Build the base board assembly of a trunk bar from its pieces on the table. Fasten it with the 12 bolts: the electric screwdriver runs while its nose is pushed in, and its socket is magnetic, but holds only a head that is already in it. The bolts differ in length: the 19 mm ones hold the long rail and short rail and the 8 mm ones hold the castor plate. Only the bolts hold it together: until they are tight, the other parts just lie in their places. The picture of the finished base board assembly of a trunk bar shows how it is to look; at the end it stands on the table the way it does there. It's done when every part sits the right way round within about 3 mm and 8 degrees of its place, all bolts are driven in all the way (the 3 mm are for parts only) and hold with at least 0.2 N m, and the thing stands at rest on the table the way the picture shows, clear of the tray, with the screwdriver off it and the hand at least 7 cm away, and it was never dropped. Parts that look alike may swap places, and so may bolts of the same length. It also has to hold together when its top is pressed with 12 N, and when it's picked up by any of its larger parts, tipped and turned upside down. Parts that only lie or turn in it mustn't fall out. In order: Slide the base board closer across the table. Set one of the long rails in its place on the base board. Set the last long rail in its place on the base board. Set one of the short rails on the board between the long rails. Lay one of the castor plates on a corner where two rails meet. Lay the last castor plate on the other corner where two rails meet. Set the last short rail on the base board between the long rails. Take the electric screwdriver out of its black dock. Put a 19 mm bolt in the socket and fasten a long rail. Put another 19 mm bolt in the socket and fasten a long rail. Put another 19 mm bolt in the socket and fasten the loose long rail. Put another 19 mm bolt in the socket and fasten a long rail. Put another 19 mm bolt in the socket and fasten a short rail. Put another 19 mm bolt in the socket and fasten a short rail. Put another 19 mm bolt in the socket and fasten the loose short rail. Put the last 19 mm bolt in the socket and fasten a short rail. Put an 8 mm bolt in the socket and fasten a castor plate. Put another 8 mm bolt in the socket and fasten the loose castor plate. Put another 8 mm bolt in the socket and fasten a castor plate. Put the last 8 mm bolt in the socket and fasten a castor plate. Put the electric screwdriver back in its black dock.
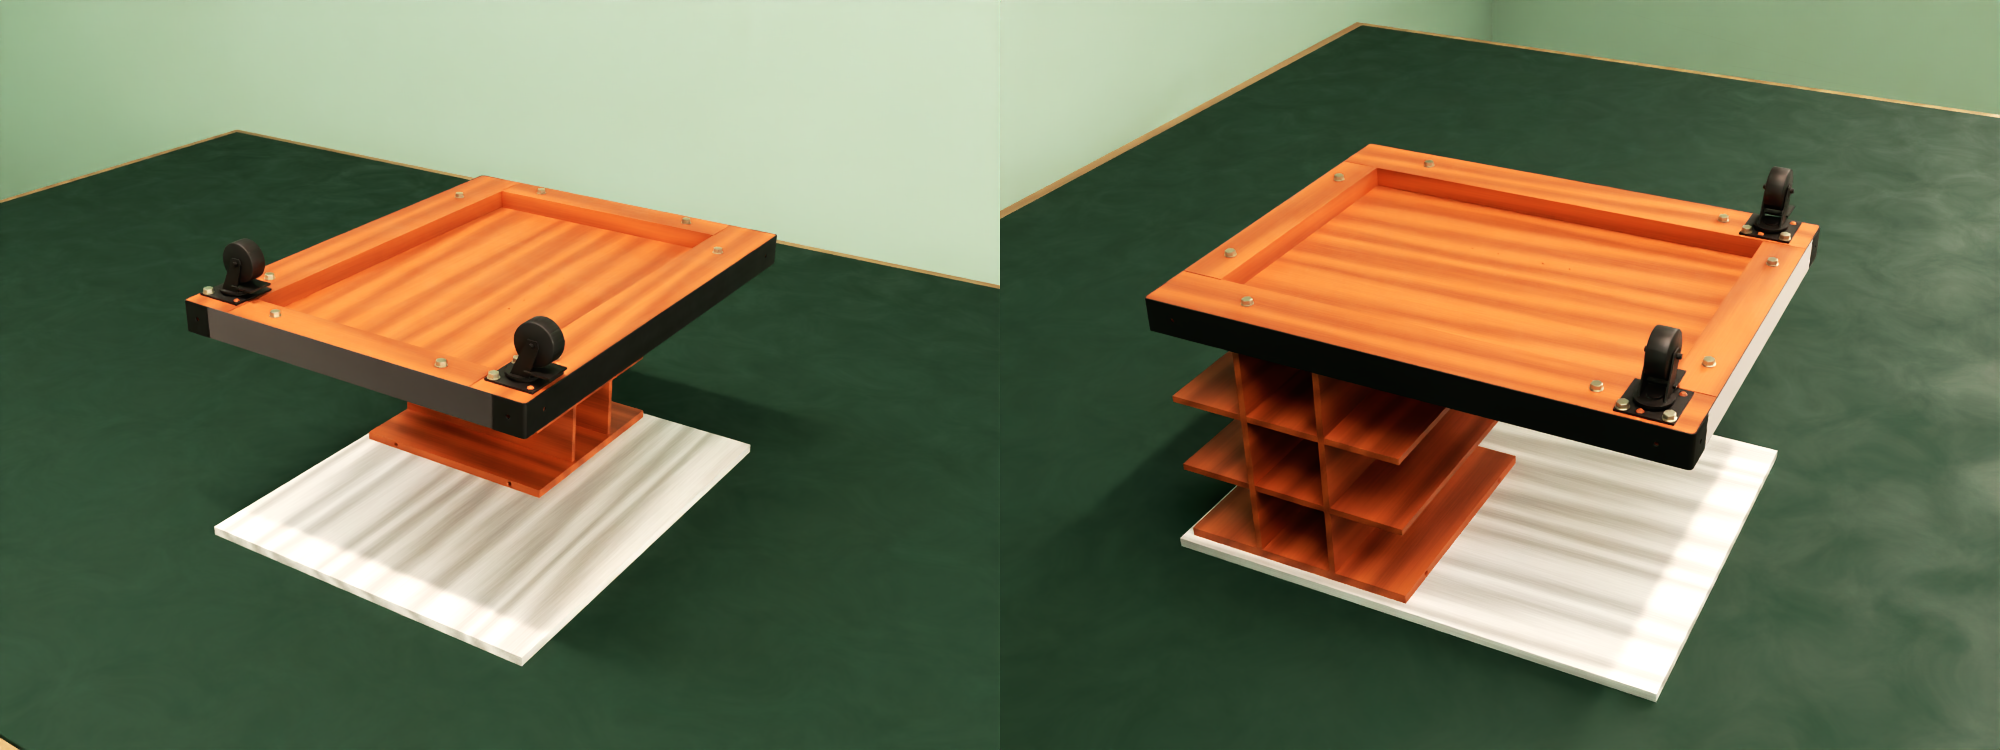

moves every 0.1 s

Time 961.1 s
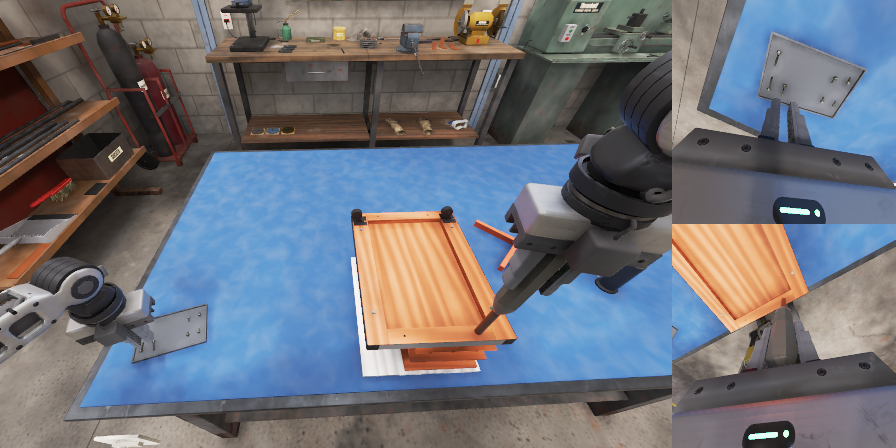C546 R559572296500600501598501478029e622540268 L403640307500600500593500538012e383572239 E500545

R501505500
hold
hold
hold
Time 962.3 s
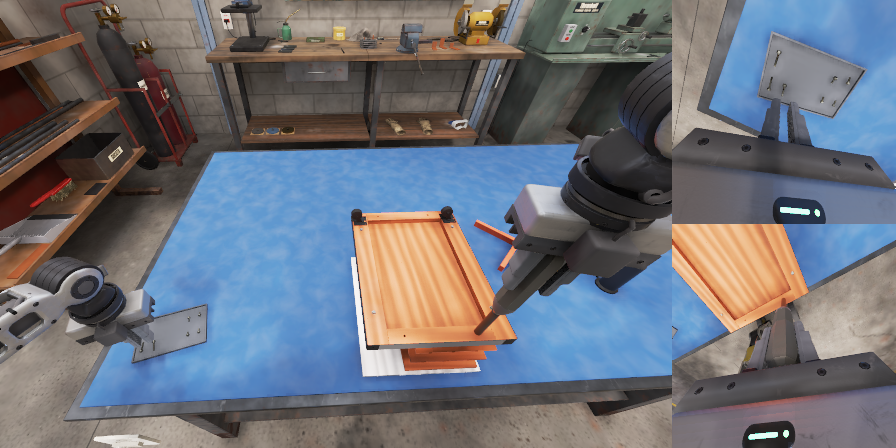C546 R559572296499600501598501478029e622540267 L403640307500600500593500538012e383572239 E500545

hold
hold
hold
hold
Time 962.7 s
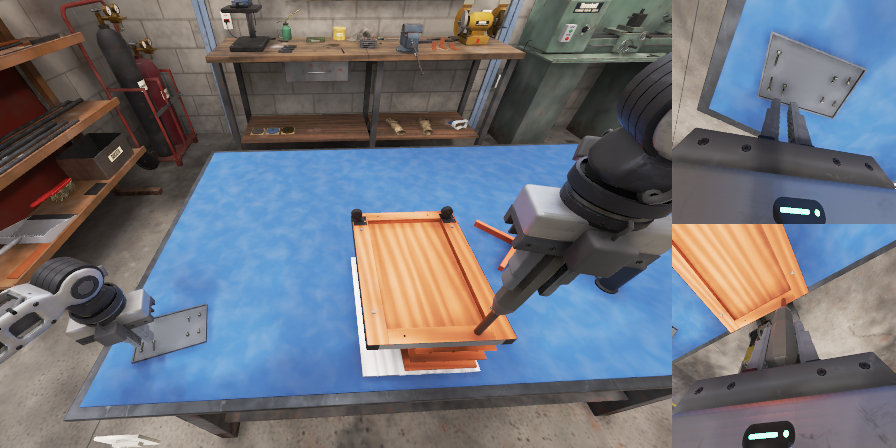C546 R559573296500600501598501478029e622540267 L403640307500600500593500538012e383572239 E500545

hold
hold
hold
hold
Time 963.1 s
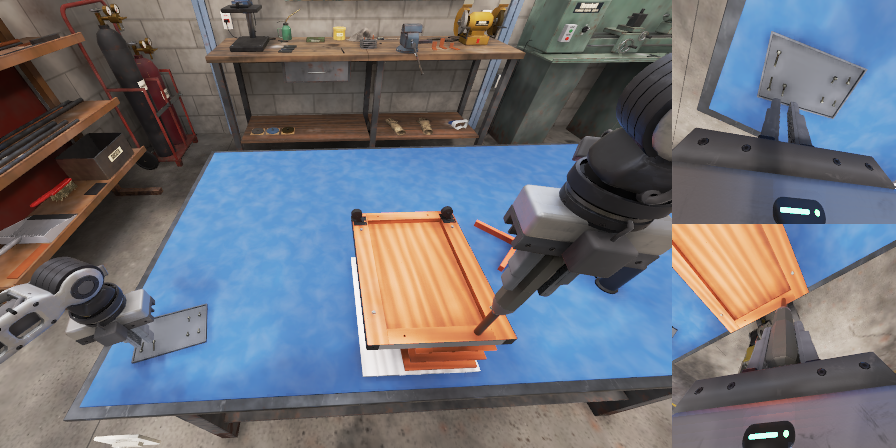C546 R559573296500600501598501478029e622540267 L403640307500600500593500538012e383572239 E500545

hold
hold
hold
hold
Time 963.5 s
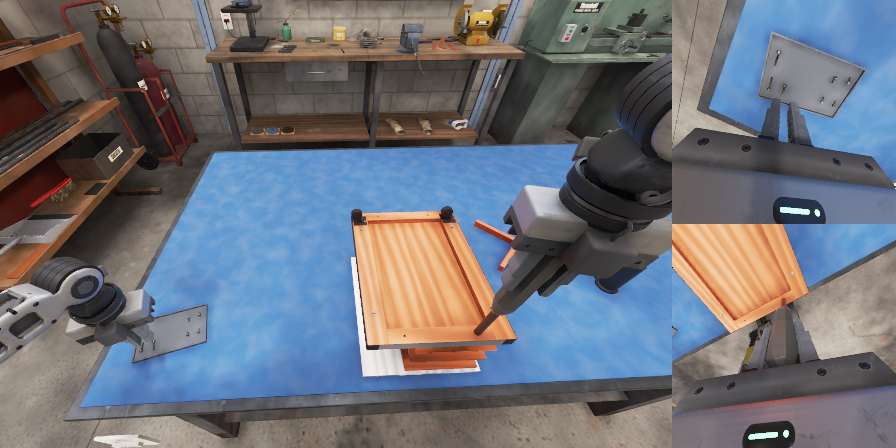C546 R559573296500600501598501478029e622540267 L403640307500600500593500538012e383572239 E500545

hold
R501505500
hold
hold
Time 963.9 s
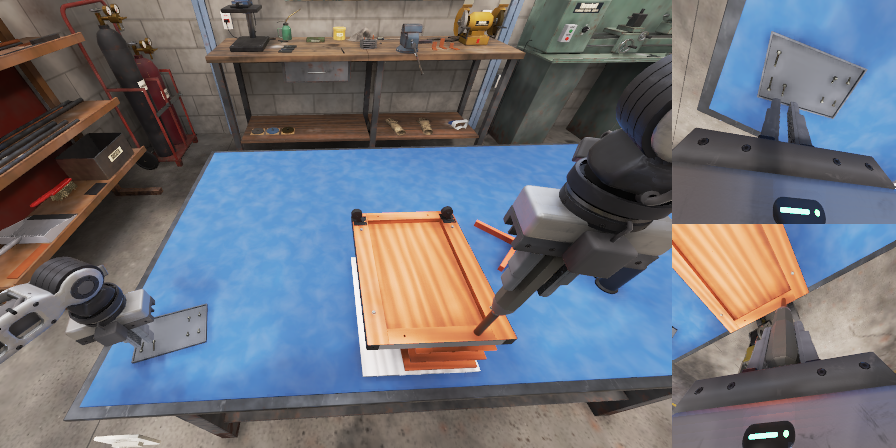C546 R559573296499600501598501478029e622540267 L403640307500600500593500538012e383572239 E500545

hold
R500505499 L500501500
L500506501
L500512502500499500500
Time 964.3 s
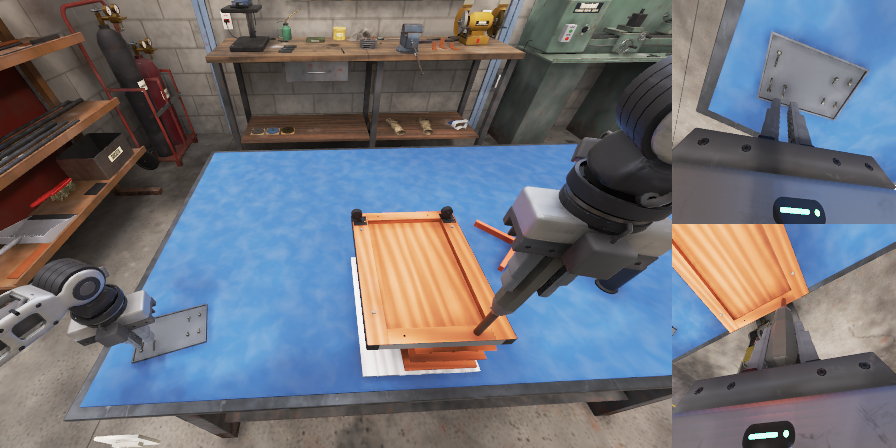C546 R559573296500600502598501479029e622540267 L403642307500600500592500538012e383573239 E500545

R501506500 L500516502
L499516500500499500500
L500514499
L500511499
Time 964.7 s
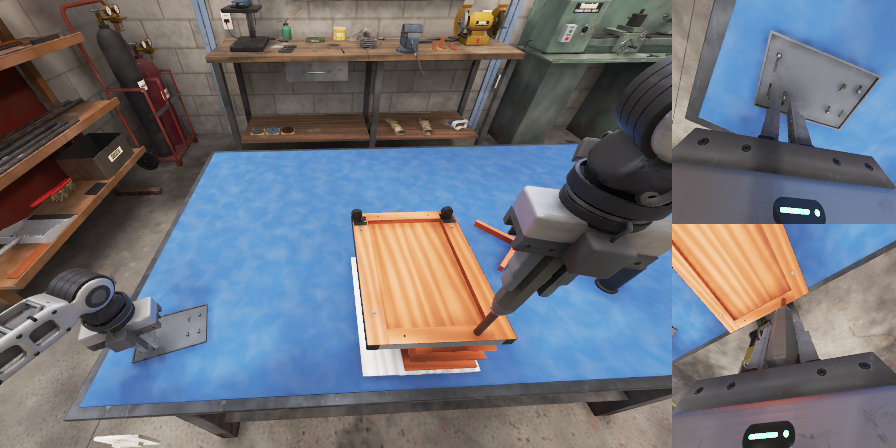C546 R559573296499600501598501478029e622540267 L403648308500600500592500539012e385576240 E500545

L500509499
L500508499
L500507500
L500506501
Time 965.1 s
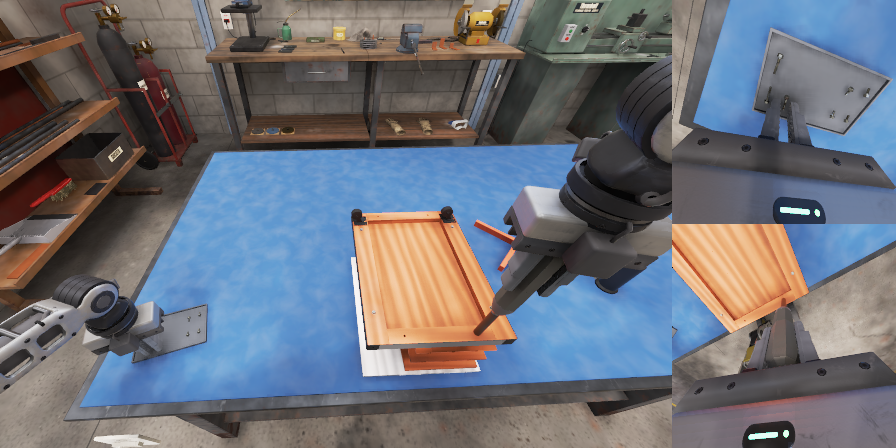C546 R559573296499600501598501478029e622540267 L402651307500600500592500539012e386577240 E500545

hold
hold
hold
hold
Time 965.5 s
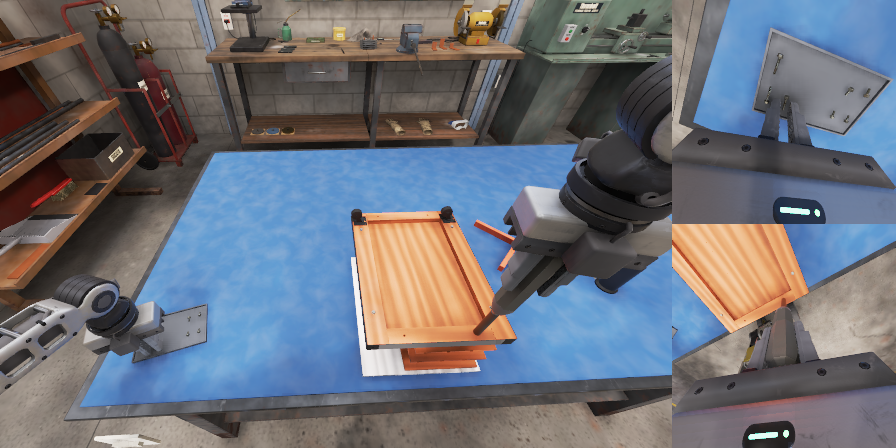C546 R559573296499600502598501478029e622540267 L402652307500600500592500539012e386577240 E500545

hold
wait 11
L500503501500500500496
hold
L501503500500500500497
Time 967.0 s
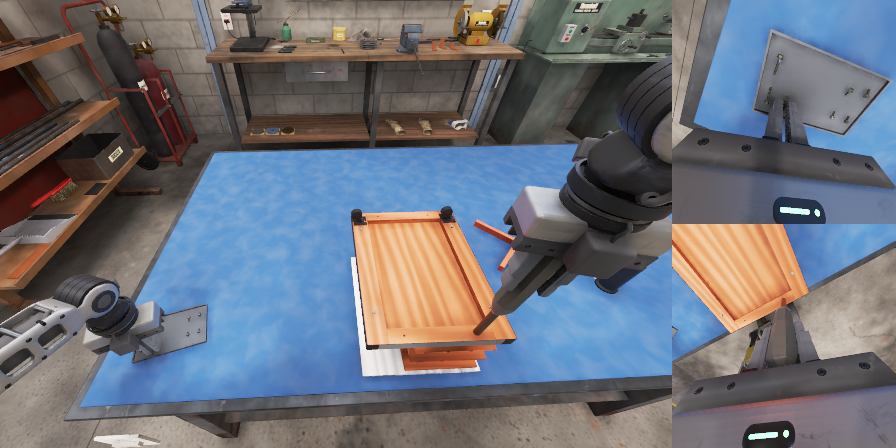C546 R559573296499600502598501478029e622540267 L402651308500600500592500539002e386577240 E500545

hold
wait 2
L501503500500500500497
hold
hold
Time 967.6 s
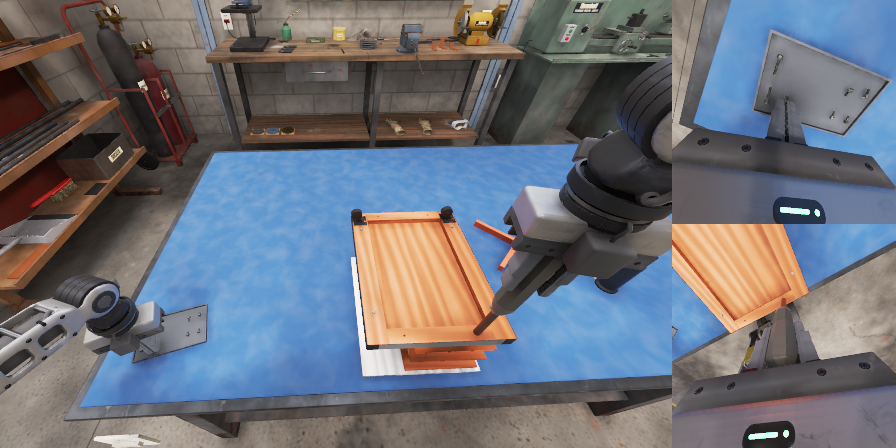C546 R559573296499600502598501478029e622540267 L402651308500600500592500539002e386577240 E500545

L500503500500500499504
hold
hold
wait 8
L500502500
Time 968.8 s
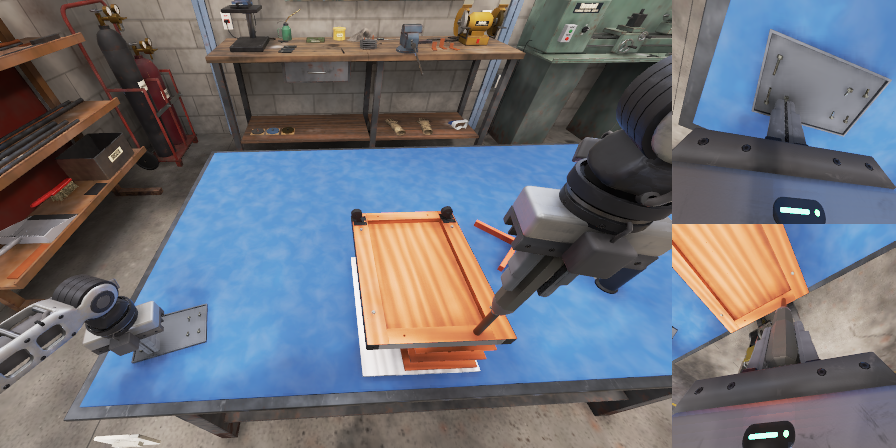C546 R559573296499600502598501478029e622540267 L402651308501600501592499539002e386577240 E500545

L501495499499499500500
L502487499499497500500
L508478501500489497500
L516476502499481493500
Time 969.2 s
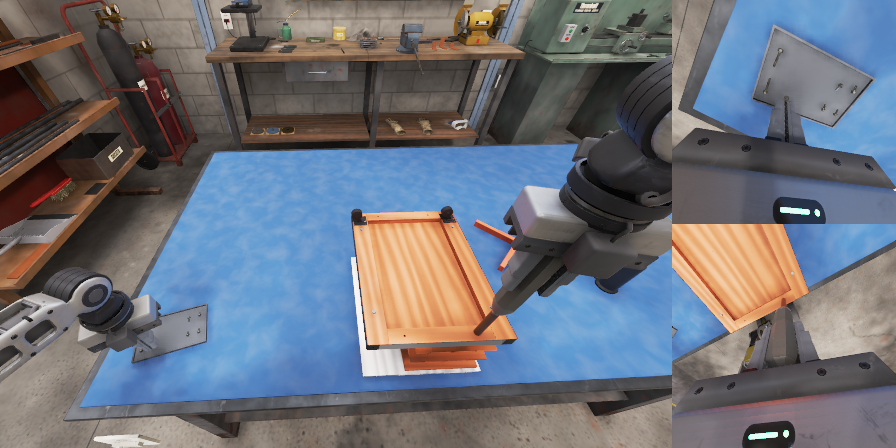C546 R559573296499600501598501478029e622540267 L405645307504600500587497549002e385575239 E500545

L522481503498473491500e506509498
L526490504496467489500
L527496504494465488500
L525498505493465488500
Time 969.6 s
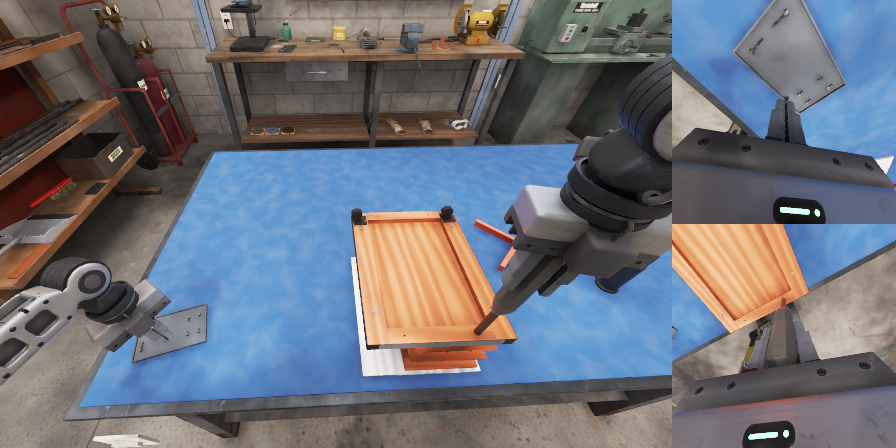C546 R559573296499600501598501478029e622540267 L415640309520598499553490584002e389580239 E500545

L526498505492465488500
L526498506490465487500
L526498506489466488500
R500505500 L526498505487467488500
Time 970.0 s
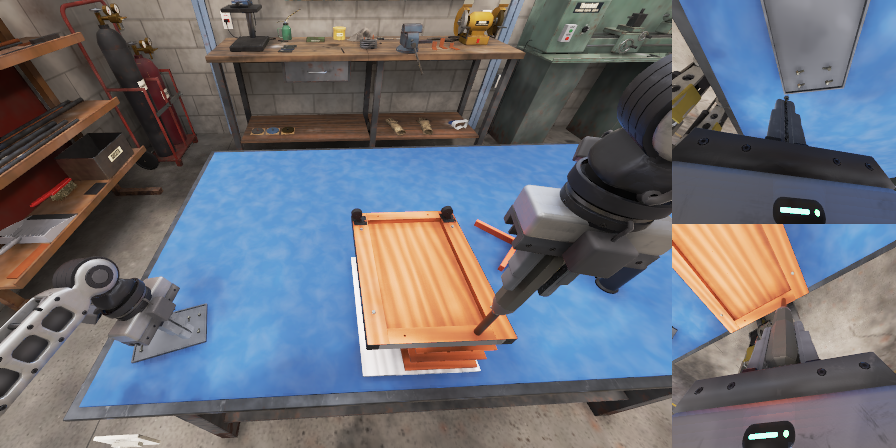C546 R559573296499600501598501478029e622540267 L426640311538593500504499600002e396587239 E500545

R500498500 L526498505485467488500
R501490501499500500500e500491503 L527498505484468488500e522517504
R501481501e500484503 L526499505483469488500
R499472501e498480506 L526499504481469488500
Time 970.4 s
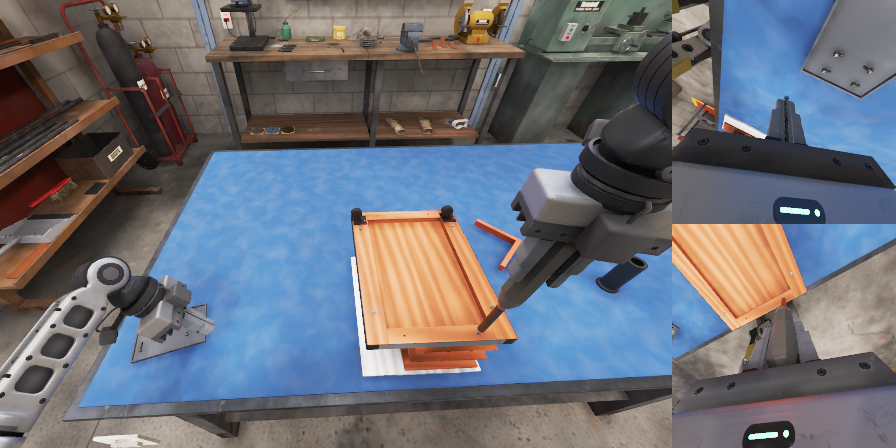C546 R559567296499600500598501478029e622536268 L437639313554584499460526588002e404593240 E500545

R491467502e493477514 L526500504480470488500
R483468505e487473521 L525501504479471488500
R470479510e479472529 L525501504477473487500
R458491515e472472534 L525499505476474487500
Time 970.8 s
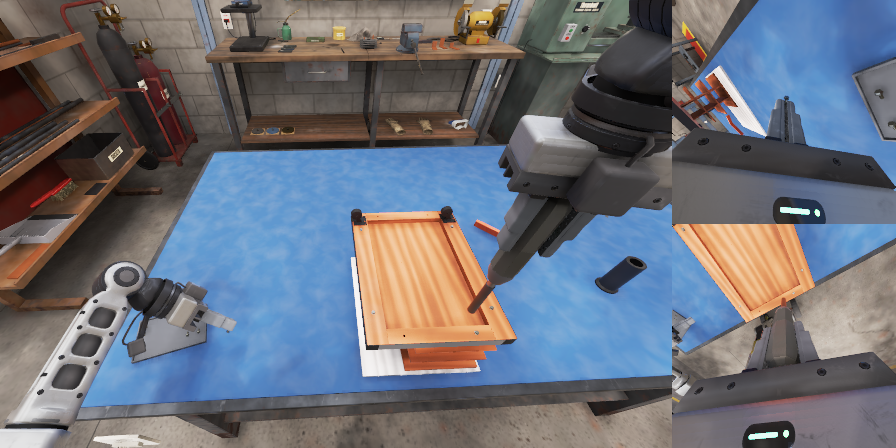C546 R550557299500600500598500478029e617526277 L448639314569573499438559552002e413598242 E500545

R452497517e465477536 L525498505474474488500
R452497517e463477533 L525498504473475488500
R452498516 L526497504472477488500
R452499516e459487528 L526497504472478488500
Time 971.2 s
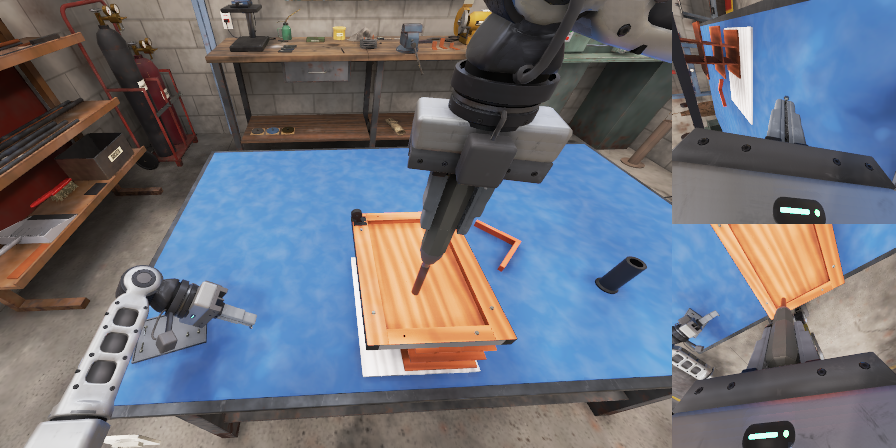C546 R529556307500600500598500478029e601517291 L459638316581559499441581501002e422602245 E500545

R452501517 L526498504471480488500
R453500518 L525497504470481488500
R452500518 L524497505469482488500
R451500517 L524498505468484488500
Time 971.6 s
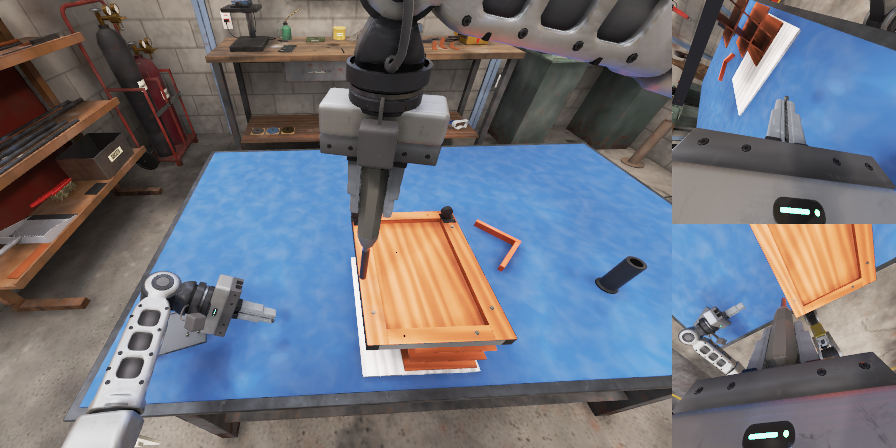C546 R509556314500600500598500478029e582514301 L470637318590544500462578450002e431604247 E500545

R451502516 L524498504467486487500
R454507514 L524496504466487488500
R463520511 L524496504466488488500
R473534508 L524497504466489488500
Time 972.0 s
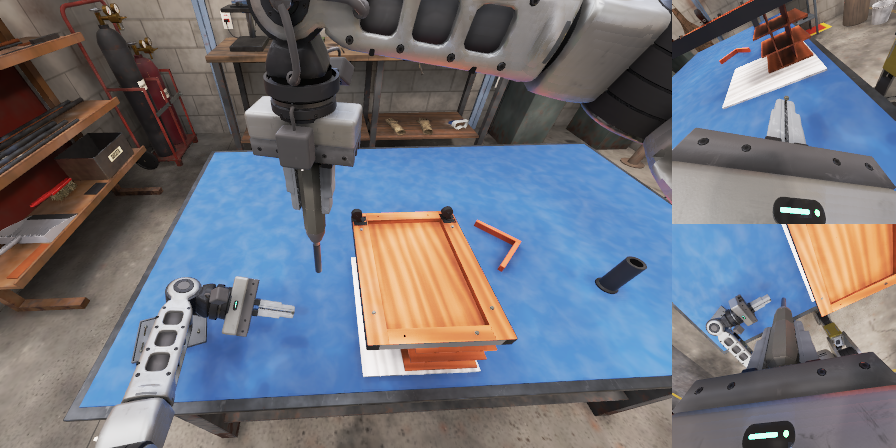C546 R493560319500600500598500478029e564515306 L479635320596528499484552416002e439604251 E500545

R484544505e487520505 L523498504465491488500
R492548502 L522498505467494489500
R498544500 L518498504473496491500
R500537499 L513499502481497494500
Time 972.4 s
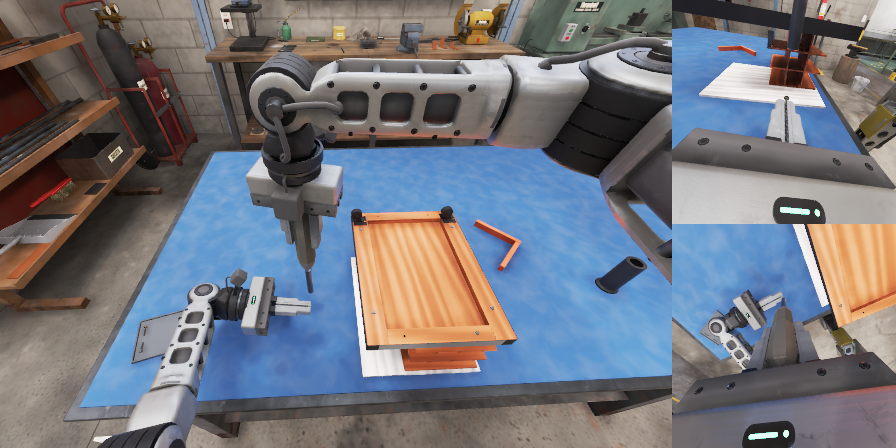C546 R489581321500600500598500478029e560524307 L488635321599511499499505400002e445603255 E500545

R501526499 L506499501490498497500
R501516499
R501507500 L500500500
hold
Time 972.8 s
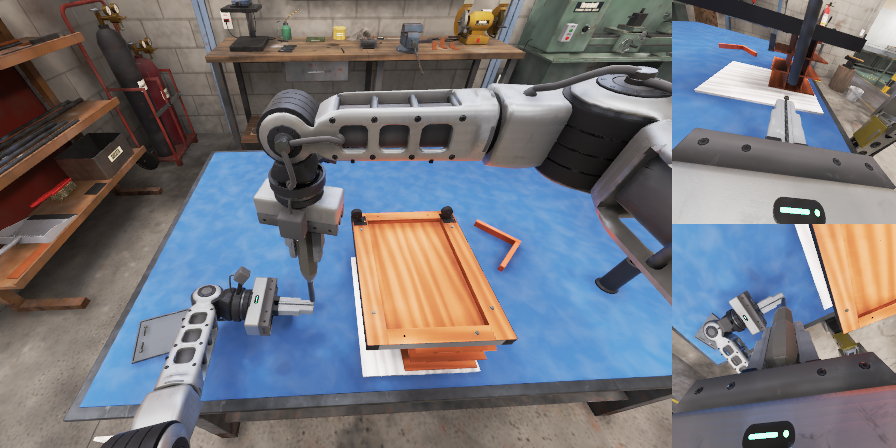C546 R489588320499600500598501478029e560529308 L489634322600510500500500400002e446603255 E500545

hold
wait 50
R500500500
R499505501
R498510502
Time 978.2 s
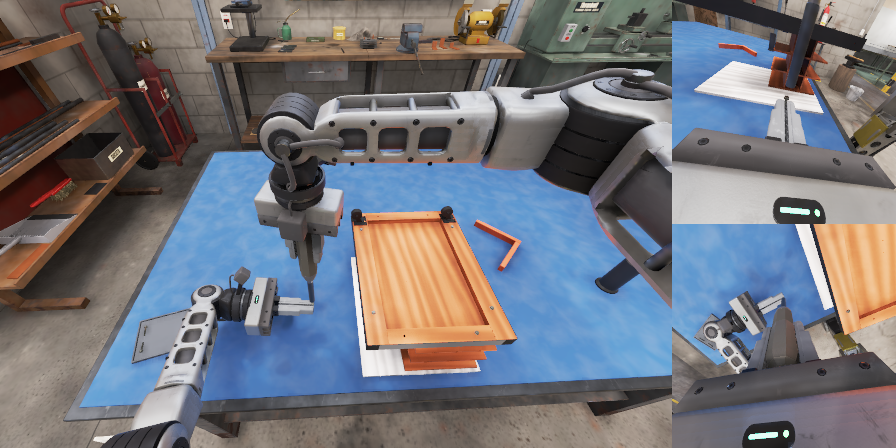C546 R489589321499600500598501478029e560529308 L489634322600510500500500400002e446603255 E500545

R498511502
R499509501 L500499500
R500507500
R500506500
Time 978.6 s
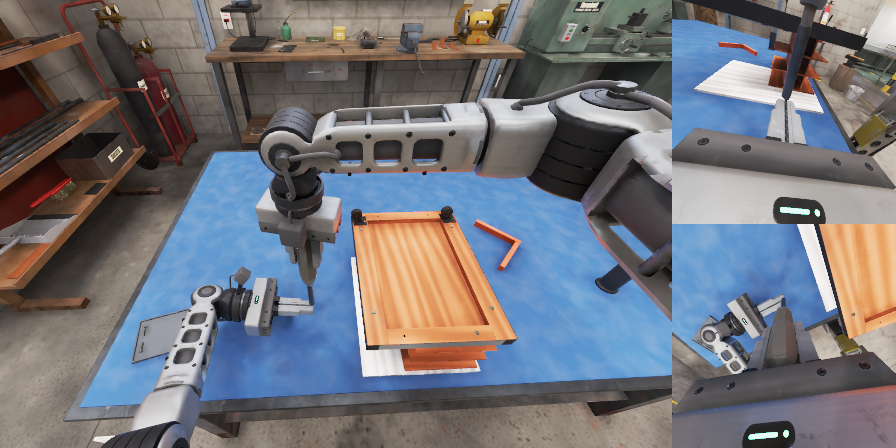C546 R489593321500600500598500478029e559531308 L489635322599511500500500400002e446603255 E500545

R500508500
R501508500
R501508500 L501497500500500498500
R500508500
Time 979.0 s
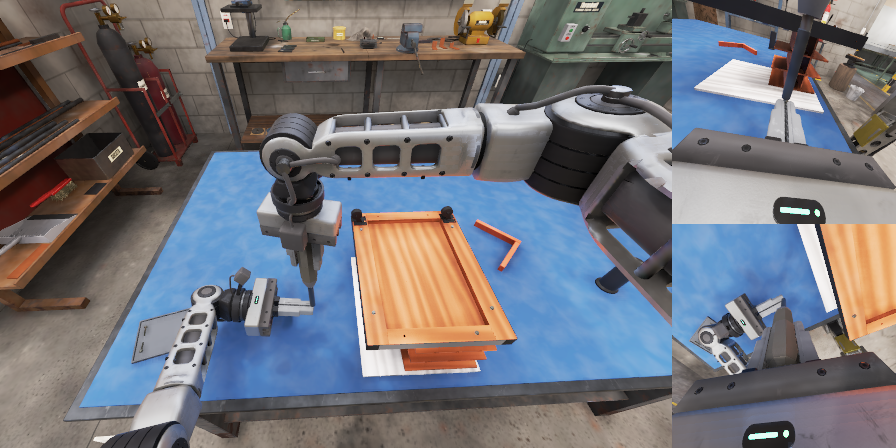C546 R489595321500600499598500478028e559532308 L489635322599510500500500400002e446603255 E500545

R500507500
R501504500
R501500500
R500497500 L500497500
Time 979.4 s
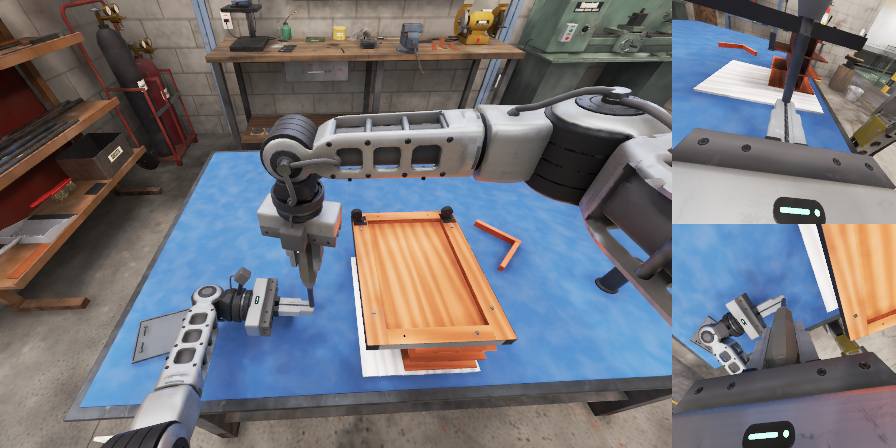C546 R489594321499600500598501478029e559533308 L489635322600510500500500400002e446603255 E500545

hold
hold
R501502500
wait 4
L500499500500501500515
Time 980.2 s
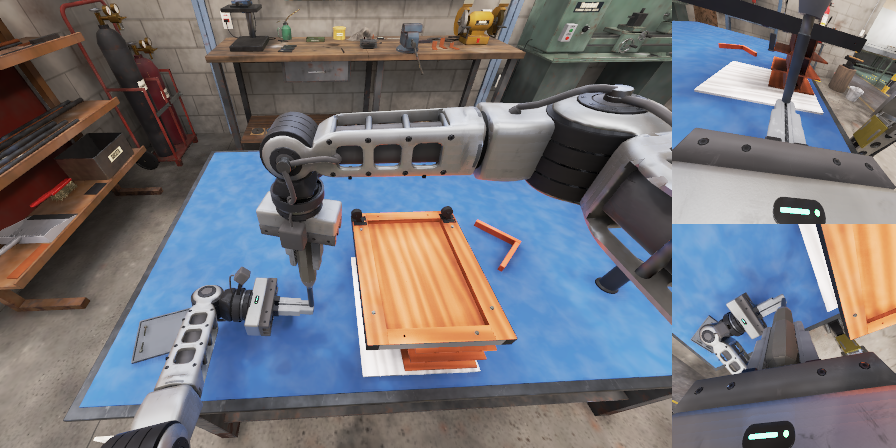C546 R488594321499600500598501478029e560532308 L489634322600510500500500400002e446603255 E500545

L500499500500501500510
hold
hold
R500498500
hold
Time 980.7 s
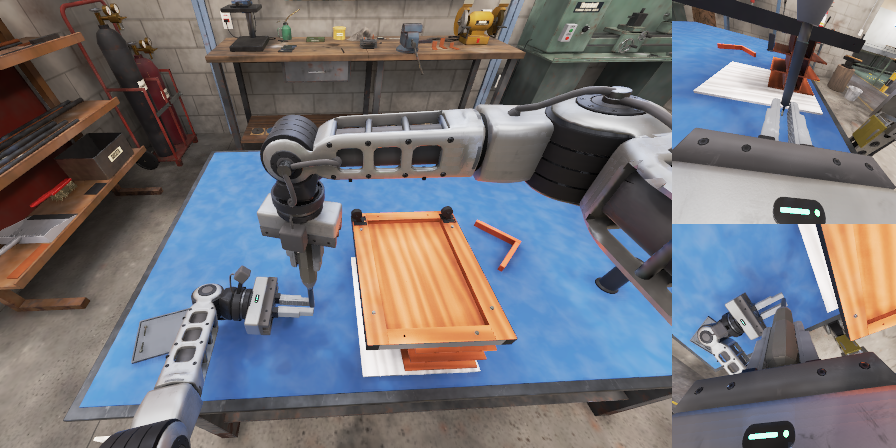C546 R489595321499600500598501478029e560532308 L489634322600510499499500400012e446603256 E500545

hold
hold
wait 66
R500494500 L494500499
R499486499 L485499499
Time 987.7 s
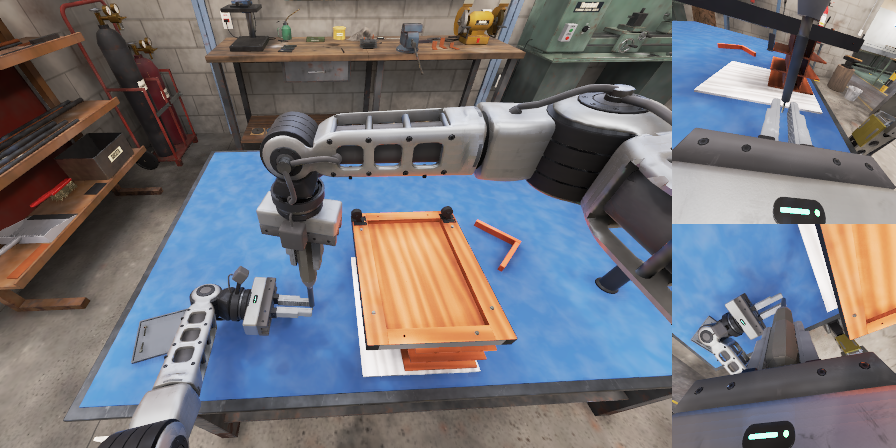C546 R489594321499600500598501478029e560532308 L489634322600510499499500400012e445603256 E500545

R499478499 L472499498503500504500
R498474500 L461500497508501510500
R498466501 L453502495513504518500
R498457501 L450502495518507525500
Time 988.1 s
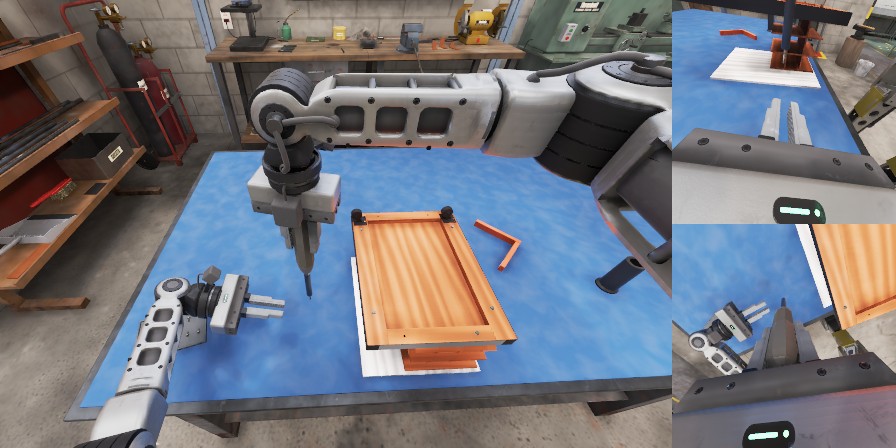C546 R488583321499600500598501478029e559527308 L473634320597524499496510401012e437603253 E500545

R499451501 L448503493520510529500e459497486
R499449500 L447503491521512530500
R505454494 L445503490519515531500
R515461488 L445502491518517531500
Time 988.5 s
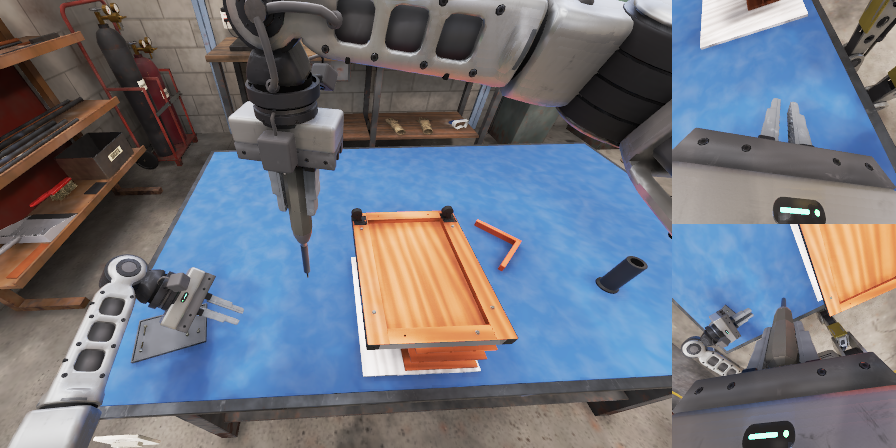C546 R488562320500600500598501478029e559516306 L451635317577564497469532410012e420600248 E500545

R528474483 L444502492516519530500
R538487480e539493493 L443501493513520530500
R544498478 L442499493510522530500
R545502476 L441497492509523530500
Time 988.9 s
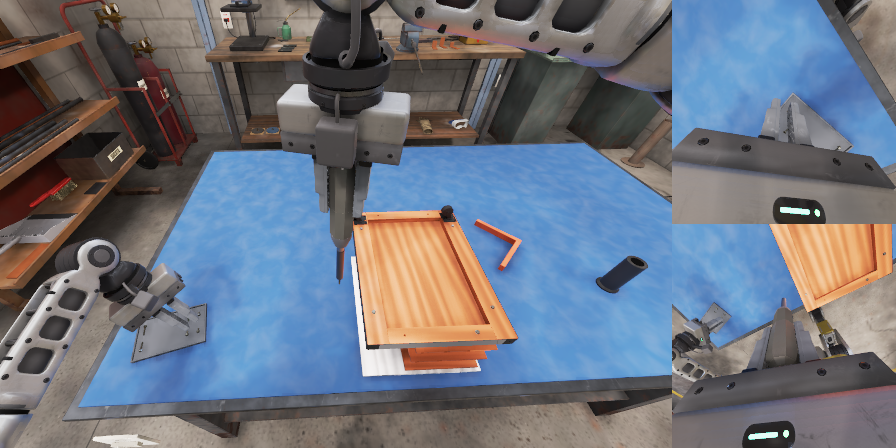C546 R503555312499600501598501478029e574513303 L426635314540592495431526432012e405593245 E500545

R544502473 L441496491506524530500
R544501471 L442495491503524530500
R540500474 L451498491501521526500
R533501478e532501482 L465506492500515518500
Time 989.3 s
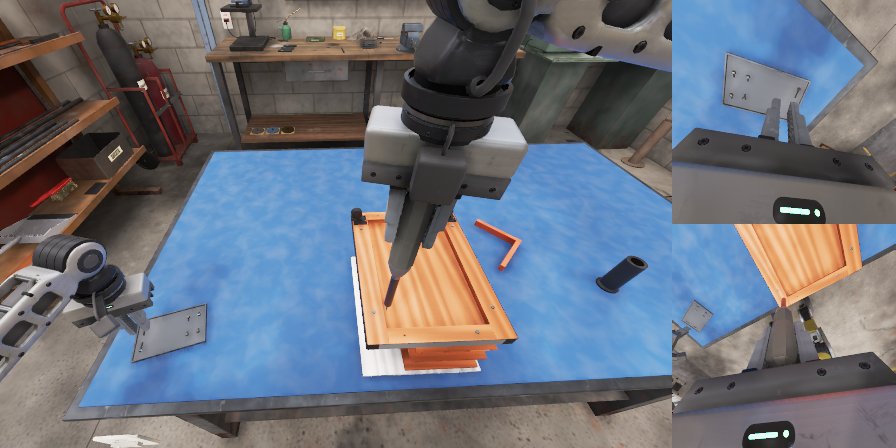C546 R523556300499600501598501478029e592515297 L401634310494600495407492464012e392583242 E500545

R525501484 L480512494500509511500
R518501489 L491514497
R510500494 L498510499500501501500
R504500498
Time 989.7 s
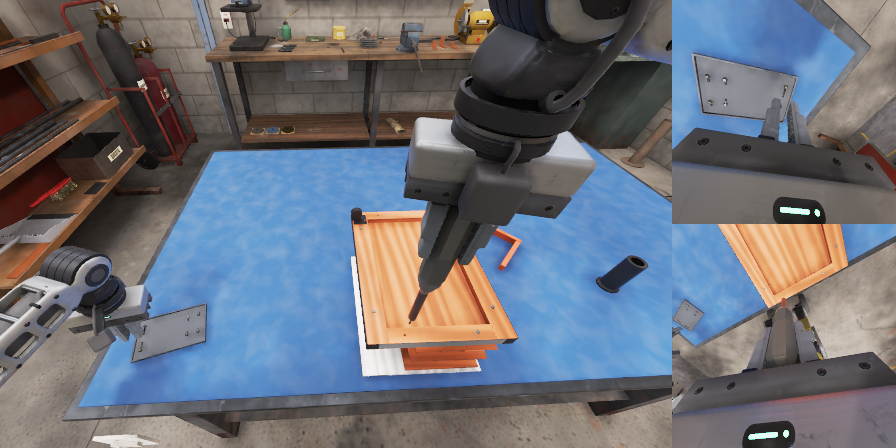C546 R529556295499600500598501478029e600515291 L397638309487599496406486469012e390582240 E500545

hold
hold
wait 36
R500500499
R500505500
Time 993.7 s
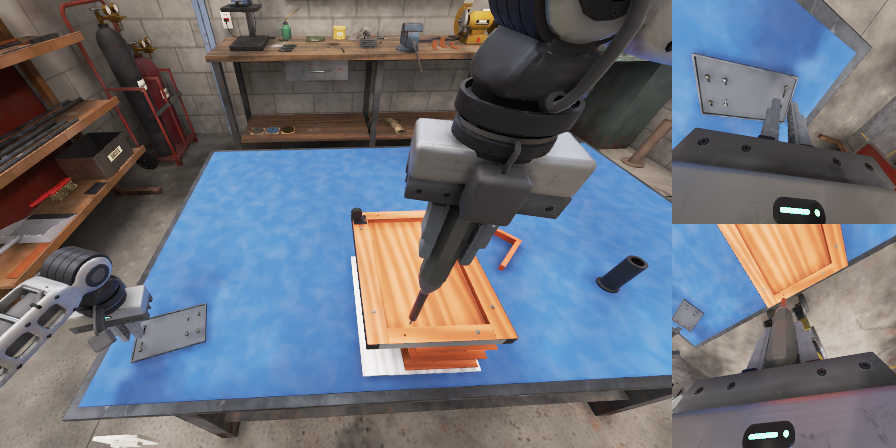C546 R529556295499600500598501478029e600515291 L397639309487599496406486469012e391582240 E500545

R499511502
R499514502
R499513501
R499511499
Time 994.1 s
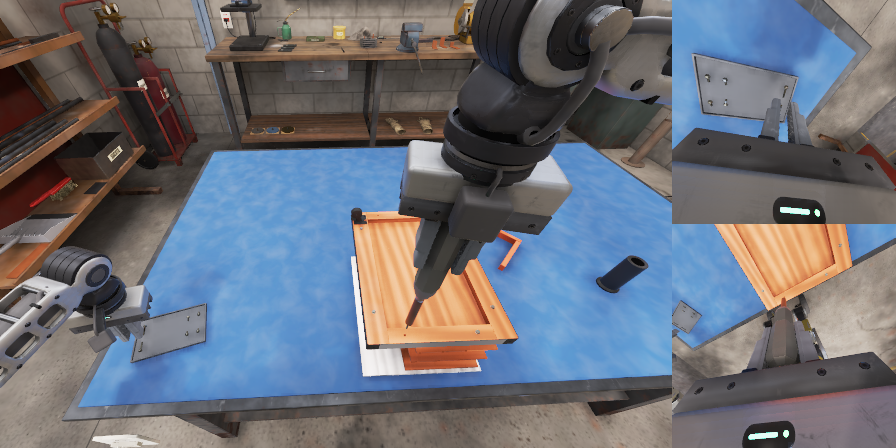C546 R529562296499600500598501478029e600518292 L397639309487599496406486469012e391582240 E500545

R499510499
R500508500
R500506500
R500505500
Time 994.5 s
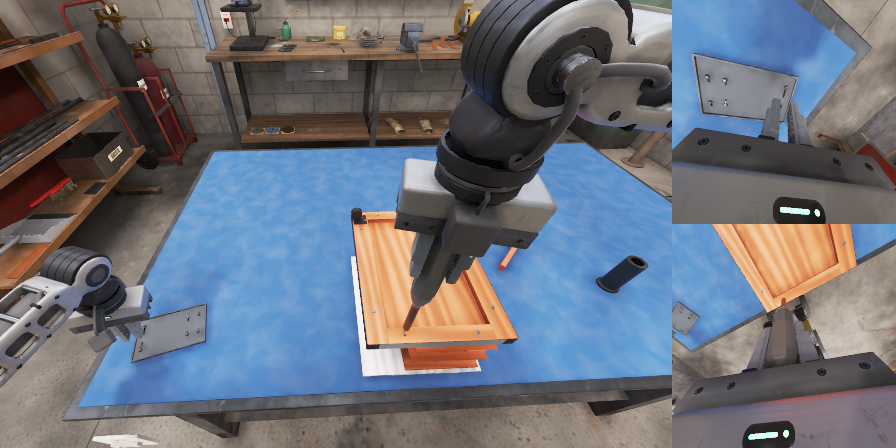C546 R529566296499600500598501478029e601520292 L397639309487599496406486469012e391582240 E500545

R500504500
R500503500
hold
R500502500
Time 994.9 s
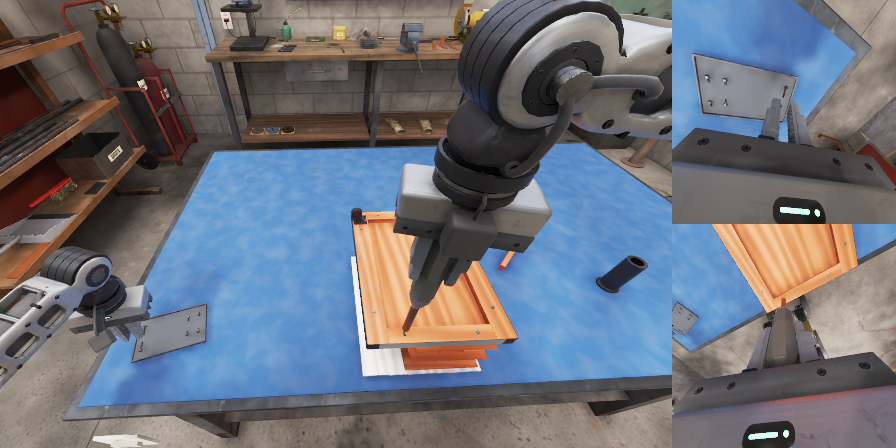C546 R529567296499600500598501478029e601521293 L397639309487599496406486469012e391582240 E500545

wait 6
R500502499
R501502499
R501502499
R501502498
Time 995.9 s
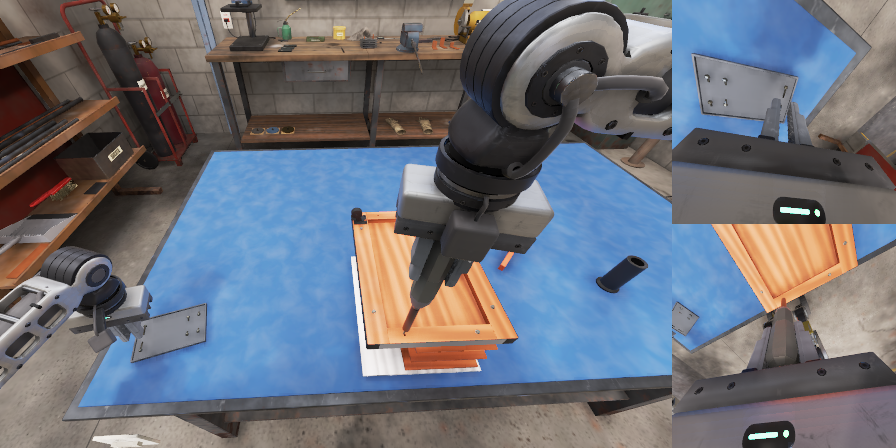C546 R529567296499600501598501478029e601521292 L397639309487599496406486469012e391582240 E500545

hold
R501502497
R502502497
R502503497
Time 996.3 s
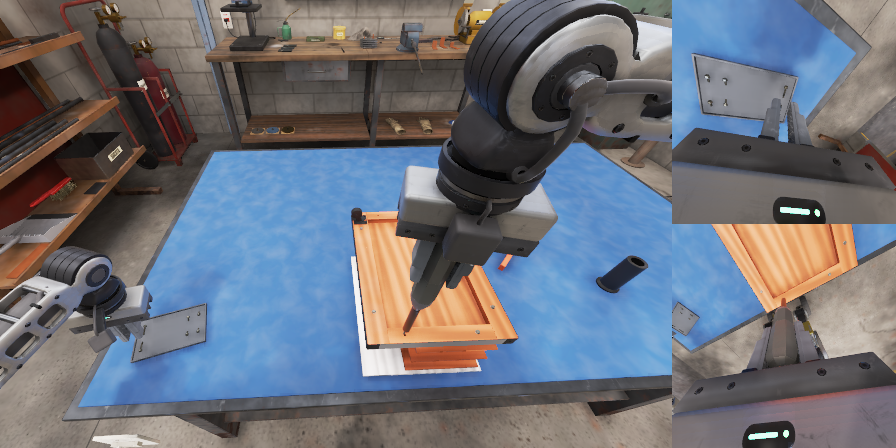C546 R529567295499600502598501478029e601521292 L397639309487599496406486469012e391582240 E500545

hold
hold
R499502501
R498499502
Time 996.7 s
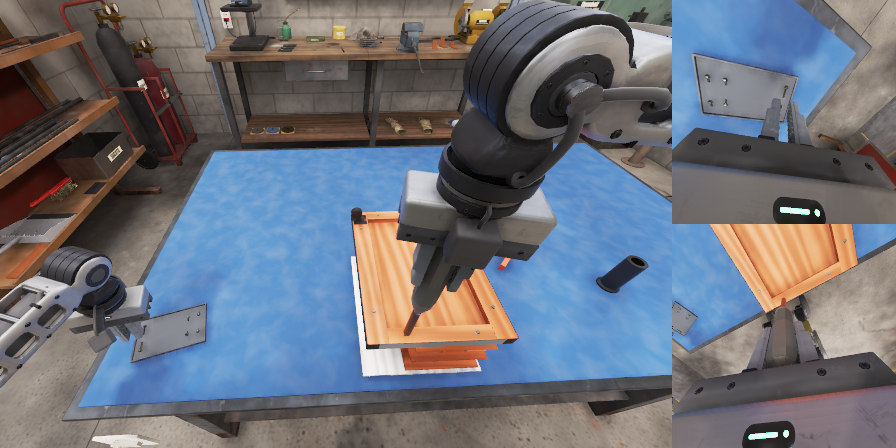C546 R529568295499600501598501478029e601521292 L397638309487599496406486469012e391582240 E500545

R498499502
hold
R499499501
hold
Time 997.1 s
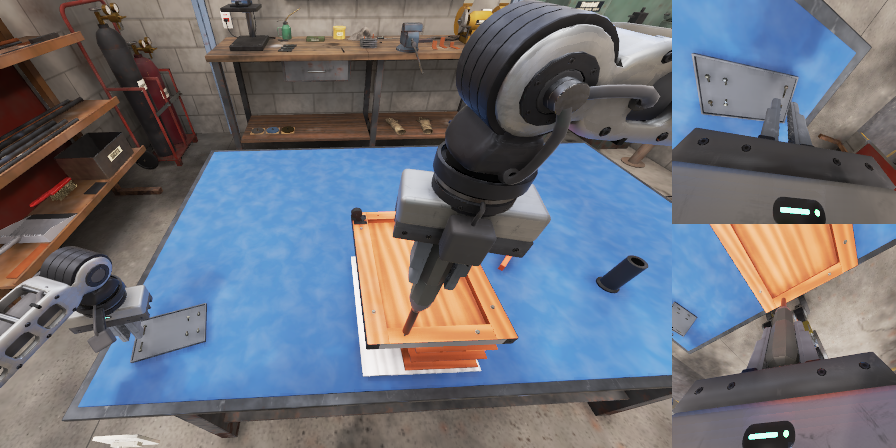C546 R529568295500600500598500478029e600521293 L397638309487599496406486469012e391582240 E500545

hold
hold
hold
hold
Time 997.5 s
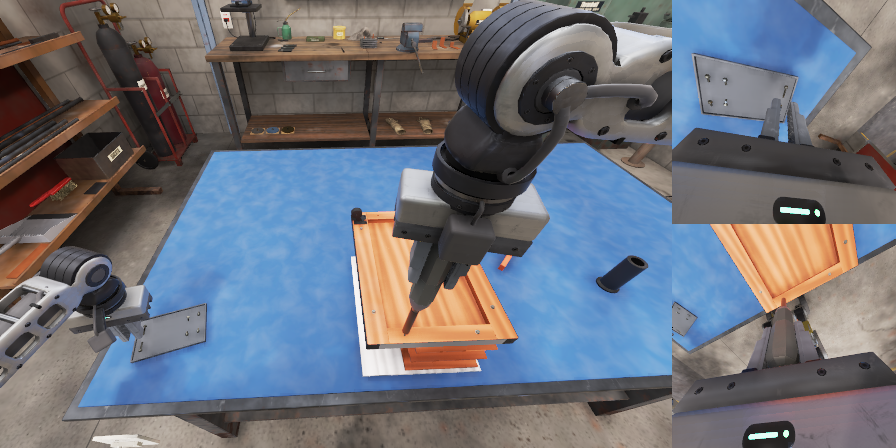C546 R529568295500600500598500478029e600521293 L397638309487599496406486469012e391582240 E500545

hold
hold
R500502500
R500505500
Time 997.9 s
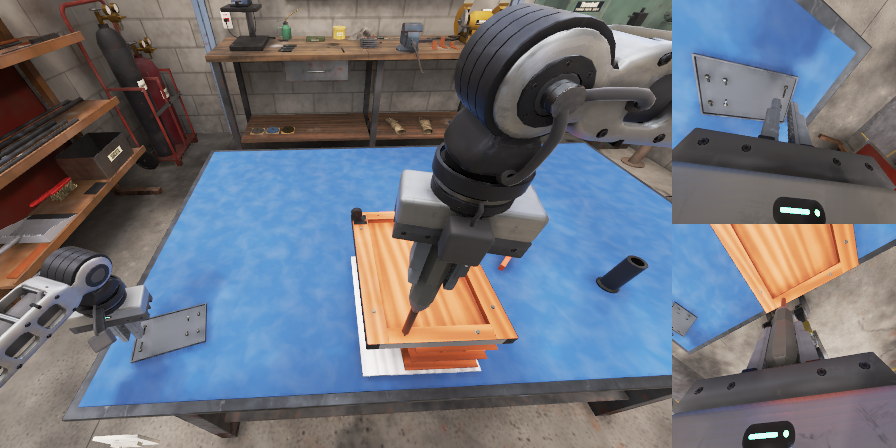C546 R529568295500600500598500478029e600522293 L397639309487599496406486469012e391582240 E500545

R500506500
R500505500
R499505500
hold
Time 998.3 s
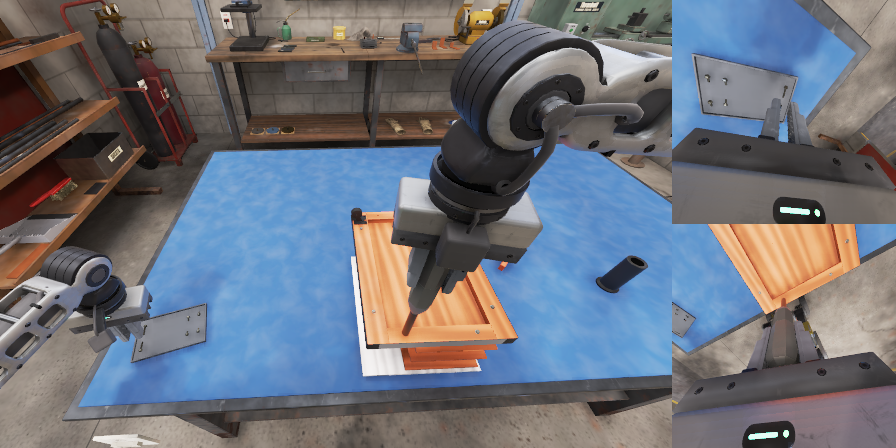C546 R529570296500600500598500478029e600523293 L397639309487599496406486469012e391582240 E500545

hold
R500504500
hold
R500504501
